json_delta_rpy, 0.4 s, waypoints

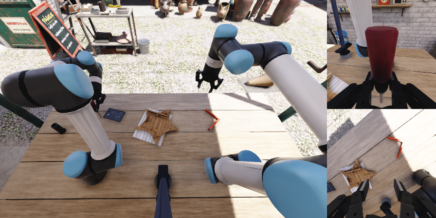R 412 -232 363, 0 1 -100, -58 -82 0, 56. L 371 412 248, -95 -10 -31, -11 99 1, 29. Camera -87 -1 855, 59 0 -81, -1 -100 0

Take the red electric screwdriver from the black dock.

{"right": {"position": {"x": -0.5, "y": 15.3, "z": 1.0}, "rotation": {"roll": 0.0, "pitch": 0.0, "yaw": 2.3}}, "left": {"position": {"x": 13.9, "y": -120.5, "z": 1.4}, "rotation": {"roll": -0.1, "pitch": -0.1, "yaw": 3.1}, "grip": 0.00}}
